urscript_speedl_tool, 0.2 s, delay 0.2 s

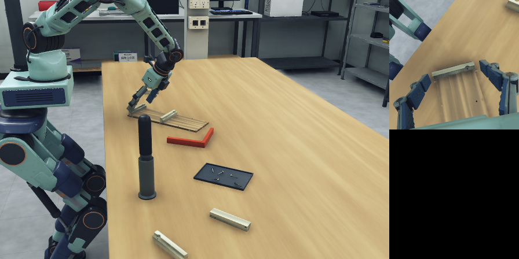R -208 530 1472, -48 83 28, 50 0 87, 114. Base. Camera 1330, 1 40 92, 100 -2 0

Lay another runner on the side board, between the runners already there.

speedl(in_tool([0.118, 0.174, 0.025, -0.36, -0.50, 0.70]), a=5)
rq_move(45)
set_base([0.000, 0.000, 0.00])
